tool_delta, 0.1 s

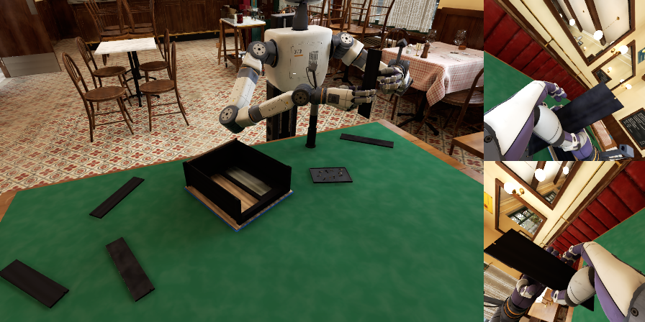R 424 360 966, 96 -2 29, 29 -3 -96, 55, tips 15 10 124, 24 81 126, 6 81 125, -10 43 56, -22 42 51. L 447 322 973, -95 1 -30, -30 1 95, 77, tips 15 -1 124, 23 -93 126, 6 -93 125, -10 -40 66, -21 -39 60. Base. Camera 1441, -2 55 83, 100 4 0

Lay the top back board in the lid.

R498498471501497500485t501524497i499489499m499489498r500500500l500500500 L501499474500500500501t500500500i501499500m500499500l500500500 B500500500
